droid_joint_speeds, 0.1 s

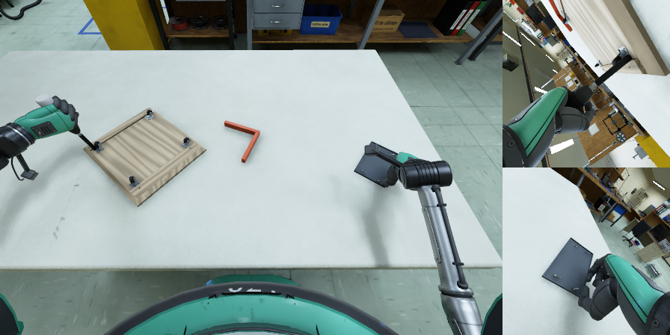R joints -9 18 10 115 -5 -70 39, 424 -394 26, 6 -5 -100, 78 -63 8, 2, tips 18 35 106, 18 59 108, 6 43 74, -10 40 66, -22 39 59. L joints 11 58 -10 67 -25 36 -13, 589 528 148, 96 27 -10, -26 96 12, 0, tips 35 -64 102, 20 -38 67, 5 -36 67, -9 -33 62, -22 -31 60. Torso joints 281. Base. Head 0 52. Camera 110 0 563, 55 0 -84, 0 -100 0

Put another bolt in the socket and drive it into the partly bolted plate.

[0.00, 0.00, 0.00, 0.00, 0.00, 0.00, 0.00, 0.98, 0.000, 0.000, 0.000, 0.000, 0.000, 0.000, 0.000, 0.000, 0.000, 0.000, 0.000, 0.000, 0.000, 0.000, 0.000, 0.02, -0.02, -0.01, -0.03, -0.01, 0.02, -0.01, 1.00, 0.000, 0.000, 0.000, 0.000, 0.000, 0.000, 0.000, 0.000, 0.000, 0.000, 0.000, 0.000, 0.000, 0.000, 0.000, 0.000, 0.000, 0.000, 0.00, 0.00, 0.00]
